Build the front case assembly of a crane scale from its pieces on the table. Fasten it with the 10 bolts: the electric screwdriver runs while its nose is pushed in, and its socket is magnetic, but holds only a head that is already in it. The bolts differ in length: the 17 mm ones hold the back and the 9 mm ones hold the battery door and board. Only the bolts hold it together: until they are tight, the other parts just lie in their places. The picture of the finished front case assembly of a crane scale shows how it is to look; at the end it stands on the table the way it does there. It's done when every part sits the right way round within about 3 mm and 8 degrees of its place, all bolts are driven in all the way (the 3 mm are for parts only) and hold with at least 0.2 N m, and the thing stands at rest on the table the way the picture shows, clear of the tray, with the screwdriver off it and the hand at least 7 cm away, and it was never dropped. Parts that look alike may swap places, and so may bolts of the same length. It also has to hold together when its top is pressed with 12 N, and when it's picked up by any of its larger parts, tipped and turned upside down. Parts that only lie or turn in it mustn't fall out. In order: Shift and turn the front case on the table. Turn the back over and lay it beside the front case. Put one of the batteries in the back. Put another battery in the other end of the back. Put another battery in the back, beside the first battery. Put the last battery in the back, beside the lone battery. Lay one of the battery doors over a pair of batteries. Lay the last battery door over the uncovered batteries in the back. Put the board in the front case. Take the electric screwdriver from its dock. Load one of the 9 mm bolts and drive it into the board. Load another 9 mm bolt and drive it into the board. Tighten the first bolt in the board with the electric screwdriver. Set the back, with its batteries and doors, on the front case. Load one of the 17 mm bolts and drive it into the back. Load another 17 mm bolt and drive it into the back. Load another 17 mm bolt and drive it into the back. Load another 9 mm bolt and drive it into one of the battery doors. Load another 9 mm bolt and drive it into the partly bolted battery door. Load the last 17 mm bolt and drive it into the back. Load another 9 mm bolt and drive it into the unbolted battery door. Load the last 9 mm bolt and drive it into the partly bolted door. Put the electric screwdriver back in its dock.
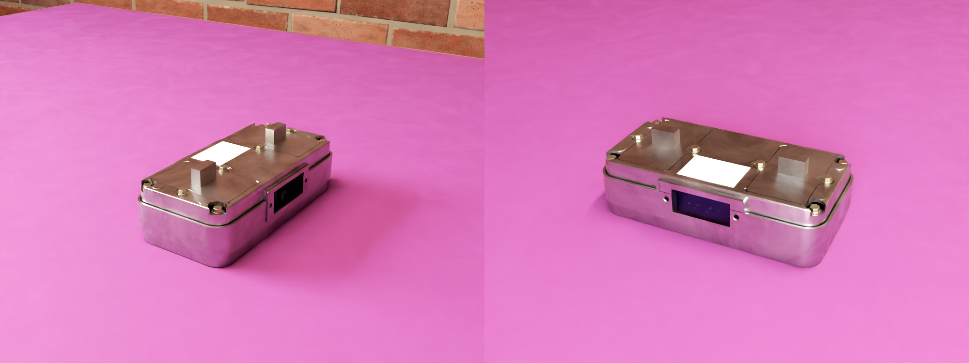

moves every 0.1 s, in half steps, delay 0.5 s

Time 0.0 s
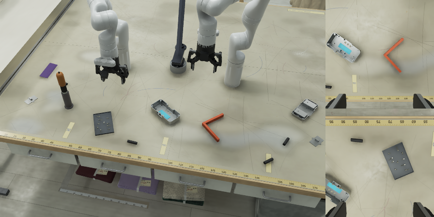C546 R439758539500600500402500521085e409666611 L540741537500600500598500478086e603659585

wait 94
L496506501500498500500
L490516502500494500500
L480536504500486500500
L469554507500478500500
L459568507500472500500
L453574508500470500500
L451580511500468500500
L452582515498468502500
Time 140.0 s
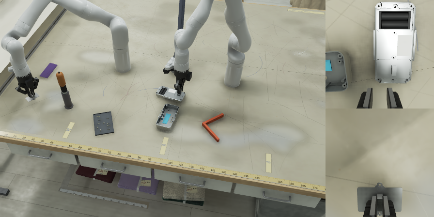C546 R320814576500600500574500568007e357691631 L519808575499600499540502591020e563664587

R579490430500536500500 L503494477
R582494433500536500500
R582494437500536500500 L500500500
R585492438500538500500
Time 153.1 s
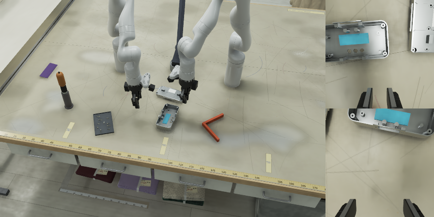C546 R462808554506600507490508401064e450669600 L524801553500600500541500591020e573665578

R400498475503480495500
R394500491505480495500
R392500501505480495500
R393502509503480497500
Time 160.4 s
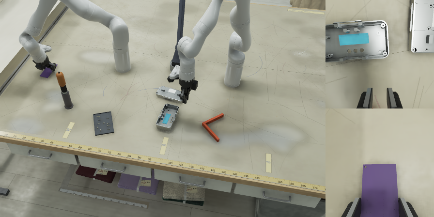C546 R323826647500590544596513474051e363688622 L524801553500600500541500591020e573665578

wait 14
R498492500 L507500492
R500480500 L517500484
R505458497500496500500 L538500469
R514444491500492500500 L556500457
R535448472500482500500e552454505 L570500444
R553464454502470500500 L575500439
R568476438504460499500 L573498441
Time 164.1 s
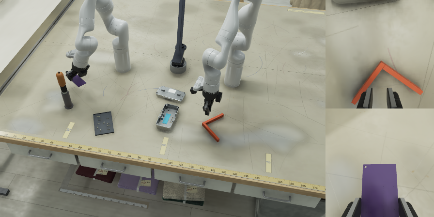C546 R376805601461588526570511571051e413664614 L550801532500600500541500591020e587664573

R588496444502456498500e526504486
R592496453502456498500
R594494461502456498500
R597496467502456500500
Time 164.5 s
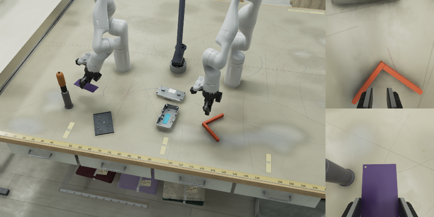C546 R393804586455588513543508590051e420664611 L550801532500600500541500591020e587664573

R598498468502458500500
R599502468502458500500
R599504468502458498500
R598504468502456500500
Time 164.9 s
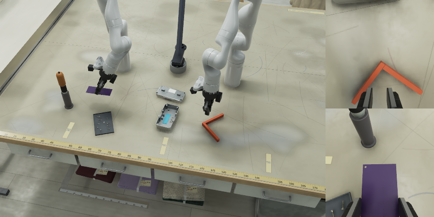C546 R413803574454589499512507599051e427664608 L550801532500600500541500591020e587664573

R597504467502456500500
R596504469502458498500
R595504467500458498500
R595508467500458498500
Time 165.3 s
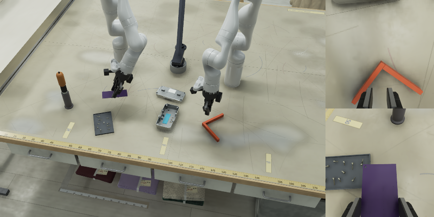C546 R434803568456589486480505598051e435665605 L550801532500600500541500591020e587664573

R599508464502456498500
R599508464502456500500
R603508463502456500500
R601510466502458500500e525528466
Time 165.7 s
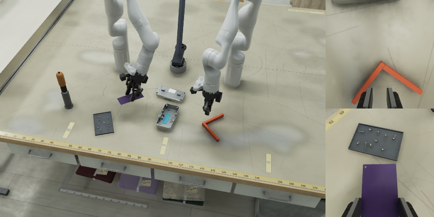C546 R455803561463589474450504587051e442668601 L550801532500600500541500591020e587664573

R597508465502458498500
R589514468500460498500
R580522472500466498500
R553534482500478498500
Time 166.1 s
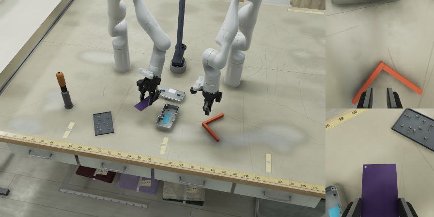C546 R476805553473590465425503566051e449672596 L550801532500600500541500591020e587664573

R527540490500488498500
R508540498
R502530500
R498516500
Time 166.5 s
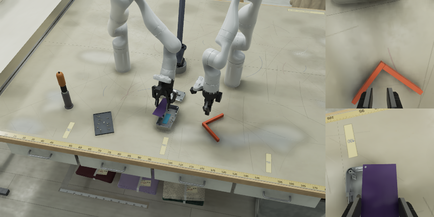C546 R497808547485591460409503541051e454678589 L550801532500600500541500591020e587664573

hold
hold
hold
hold
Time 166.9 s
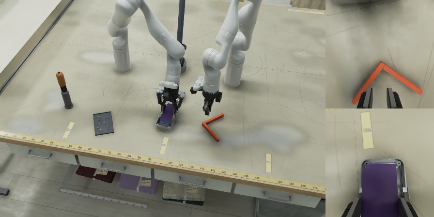C546 R502816545489590459406504534051e460685583 L550801532500600500541500591020e587664573

R500500500
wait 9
R500502500
R498508500
R498516500
R500518498
R500518498
R502514498
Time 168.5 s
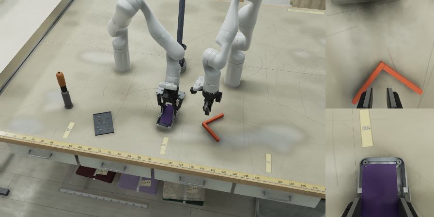C546 R502817545489591459406504534051e461685583 L550801532500600500541500591020e587664573

R502510500
hold
R502504500
hold
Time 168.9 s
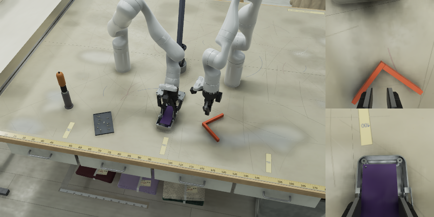C546 R502820545489591459406504534051e462687581 L550801532500600500541500591020e587664573

hold
hold
hold
hold
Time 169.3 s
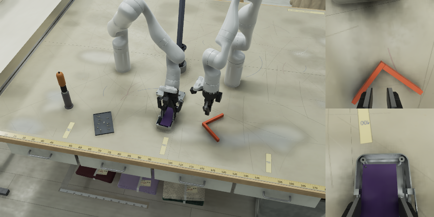C546 R502822544489591459406504534051e463688581 L550801532500600500541500591020e587664573

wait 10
R500500500500500500515
R500500500500500500507
hold
hold
hold
hold
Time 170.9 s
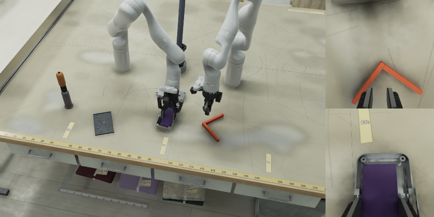C546 R503822544489591459406504534051e463688580 L550801532500600500541500591020e587664573

hold
hold
hold
hold
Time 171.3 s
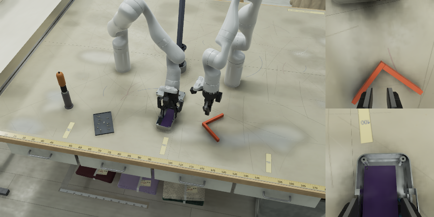C546 R503822544489591459406504534058e463688580 L550801532500600500541500591020e587664573

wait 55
R500492500
R500480500
R498458498
R494442499500504498500
R474430493497516488500
R448432489494532475504
R426438481492546465500
R419444485493554459500
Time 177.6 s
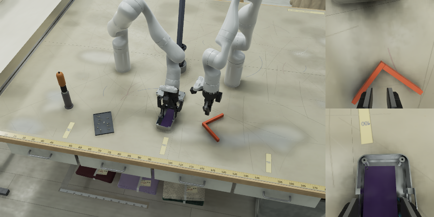C546 R503820544489591459406504534058e462687581 L550801532500600500541500591020e587664573

R415444484495556456500
R413444484496554456500
R417446485499552457500
R421448485501550459500
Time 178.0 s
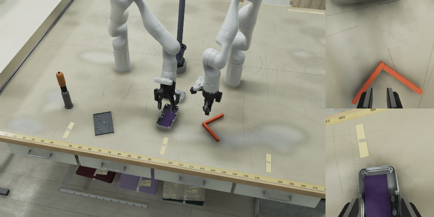C546 R495805543494590457414517548058e447673593 L550801532500600500541500591020e587664573

R429452485502546461500
R435460485503540465500
R444466488503534469500
R446468487504532472500
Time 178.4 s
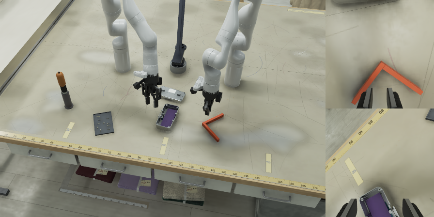C546 R479795540503589455444539573062e434665606 L550801532500600500541500591020e587664573

R449470491504532472500e433506529
R447472493506532470500
R445472494507532468500
R441470492507534468500
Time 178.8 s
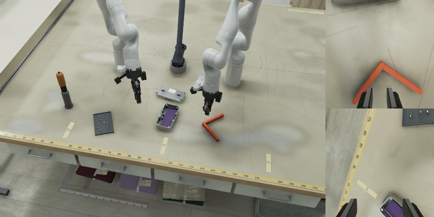C546 R464785537512587453485549586062e420660620 L550801532500600500541500591020e587664573

R434470496510538463500
R424466498511542459500 L500500500
R415464504514546454500
R414464511518548451500
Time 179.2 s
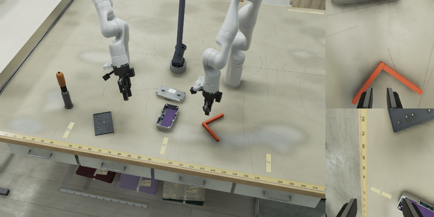C546 R452778535519585452516546587062e407661628 L550801532500600500541500591020e587664573

R409468514519550449500
R409470516521548448500
R405472523523546448500
R402474530523546448500
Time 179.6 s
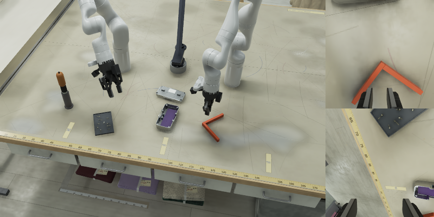C546 R438771534527583450551531580062e391665637 L550801532500600500541500591020e587664573

R399482536526546449500
R402488538528542449500
R405488541530542448500
R407488545532542448500
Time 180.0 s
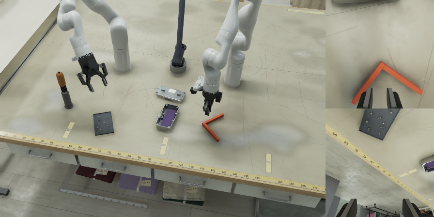C546 R417763538539577450584492553062e374673652 L550801532500600500541500591020e587664573

R412488546534538450500
R411492550536536449500
R412494554538536449500
R414496556540536448500
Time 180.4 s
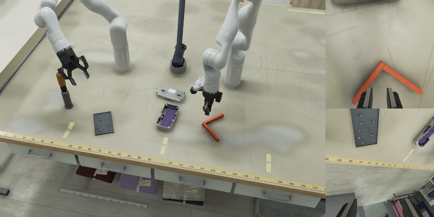C546 R398759544548572449588458523062e368678659 L550801532500600500541500591020e587664573

R419498559540534450500
R420500563542532450500e461544500
R427506567544532449500
R437516567544530449500
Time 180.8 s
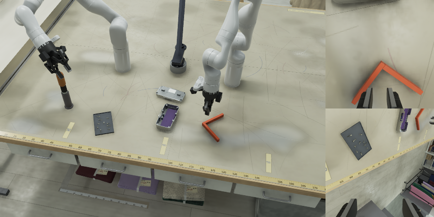C546 R376756556558564450563425479062e362684664 L550801532500600500541500591020e587664573

R452530560546528449500
R462548549549526450500
R477568534549524450500
R487588517549522452500
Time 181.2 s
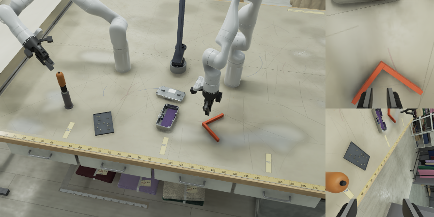C546 R359755568567556451524421443062e355692664 L550801532500600500541500591020e587664573

R497600505549520452500
R504600499547518455500e456580467
R513588495541514464500
R524570489531508475500
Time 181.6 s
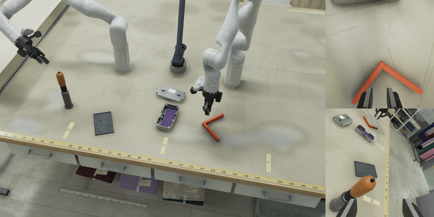C546 R349761579574548453488441420062e349699663 L550801532500600500541500591020e587664573

R528544486517504486500
R526526488
R515508495
R506502499500500502500
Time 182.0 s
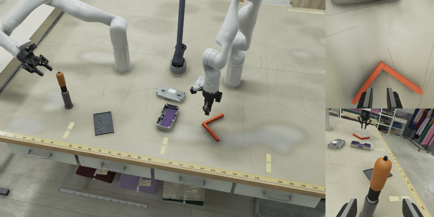C546 R347780582581538455460481411062e340714657 L550801532500600500541500591020e587664573

R500500500
hold
hold
hold
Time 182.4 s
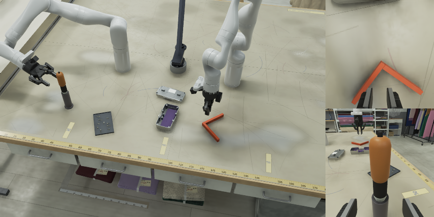C546 R353791579584534458455500411062e337720652 L550801532500600500541500591020e587664573

hold
hold
hold
hold
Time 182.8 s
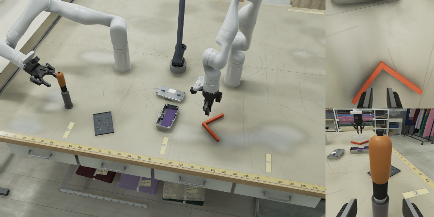C546 R353791579584534458455500411062e337719652 L550801532500600500541500591020e587664573

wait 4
R502500500
R507502496
R514504491
R525508484
R533510481
R535510480
R532510485
R528510488e503494503
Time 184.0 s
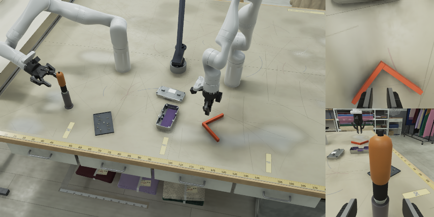C546 R354791578584534458455500411062e337719652 L550801532500600500541500591020e587664573

R524512489
R520510489
R518506490
R509502494
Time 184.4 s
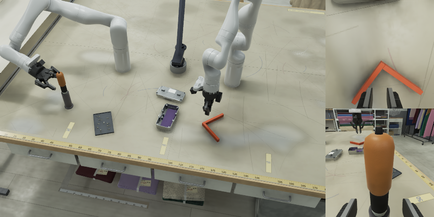C546 R361793574584534458455500411062e338717651 L550801532500600500541500591020e587664573

hold
hold
R500500500500502500460
R500500500500502500460
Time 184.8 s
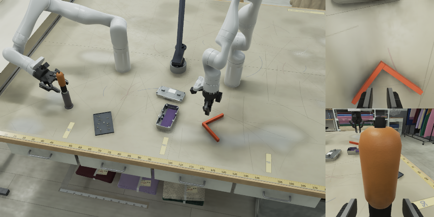C546 R366795572584534458455500411062e338717650 L550801532500600500541500591020e587664573

R500500500500500500460
hold
hold
hold
R500500500500500500460
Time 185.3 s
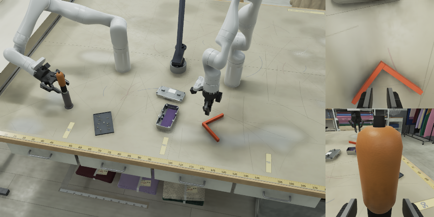C546 R367796572584534457454500411062e339716650 L550801532500600500541500591020e587664573

R500500500500500500461
hold
hold
hold
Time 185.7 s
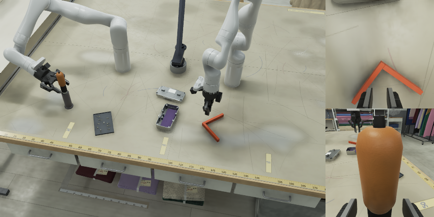C546 R367796572584534457455500411060e339716650 L550801532500600500541500591020e587664573

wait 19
R500496500
R500486500
R500470500
R498446500
R498432500
R500424500
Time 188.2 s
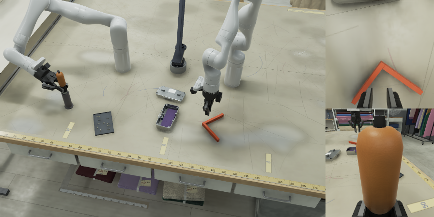C546 R367796572584534457455500411030e339716650 L550801532500600500541500591020e587664573

R502424500
R502424500500500500500e525460511
R507428496
R523440485500496500500
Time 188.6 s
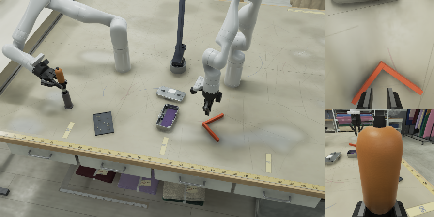C546 R367788572584534457454500411030e340712651 L550801532500600500541500591020e587664573

R547456471500492498500 L498498500
R571476458500490498500 L490492502500496500500
R586492453500488498500 L477482507500488500500
R593498449500486498500 L462468512500480500500
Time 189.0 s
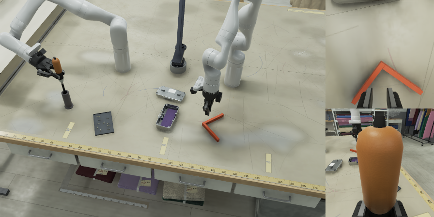C546 R367772572583535457454500411030e346702652 L550801532500600500541500591020e587664573

R592498451500488500500e511490457 L449456517500474500540
R591498456498488500500 L435444522500468500540
R591500460498488500500 L428440526500464500539
R597506465500486500500 L424436525500464500500
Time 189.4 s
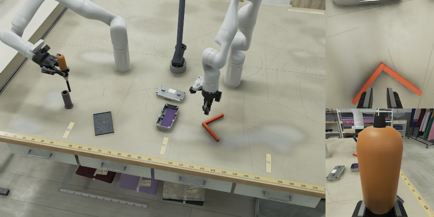C546 R382764564586534463461501408030e352695646 L548799533500600500537500593020e586664574

R602508470500488500500 L424438527502464500500e464496530
R603508475500488500500 L426436524500462500500
R600508480500488500500e516496460 L427438524500462500500
R602508488500486500500 L430438526502464500500
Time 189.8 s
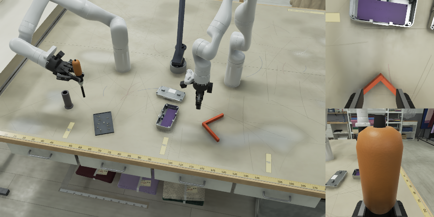C546 R399764555589534471469500405030e354693638 L537789536500600500518500598056e583662579

R602510496500488500500 L430440528502464500500
R603510502498488500500 L429440524500464498500
R602512508498488500500e516500462 L427438522500462498500
R601514515500486500500 L424436525502462500500
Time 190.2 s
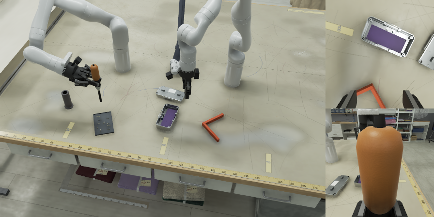C546 R424766548592534481480500402030e359692625 L519774542500600499486501599063e575661587

R600516517500486500500 L422436525502462500500
R599516521500488500500 L422440525500462500500
R597516522500488500500 L426444526500464500500
R591514521500490500500e517514455 L434458525500466500500
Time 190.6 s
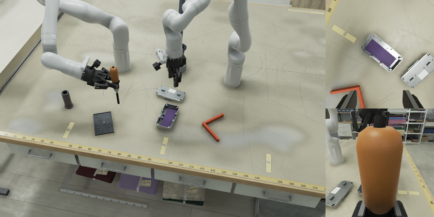C546 R446769549594534490490500401030e363692616 L504760547500600499460501592063e568662589

R578514518500490500500 L445480518500472498500
R554510513500494500500 L468504511500486498500
R532504507500496500500 L490520502500496500500
R513502501
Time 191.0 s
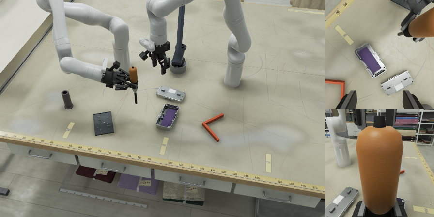C546 R465772552594534498498500400030e366692608 L490748552500600500438500579063e561664589

L502506498
hold
R498498500
hold
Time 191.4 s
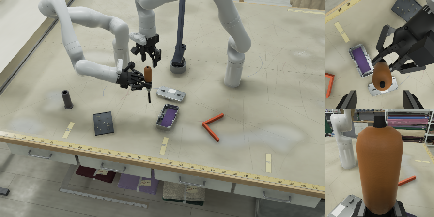C546 R479775556594534505505500400030e370695600 L480745556501600499426501568063e551668589

hold
hold
hold
hold
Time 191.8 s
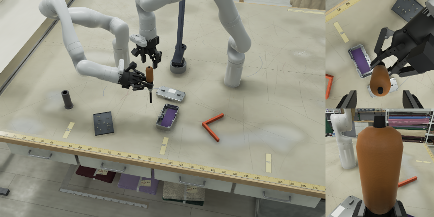C546 R480775556594534505505500400030e371695598 L481746556500600500426500568063e552668589

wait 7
L498506500
L498514500
L496526501
L498536500
L500540500
L500536500
L500532498
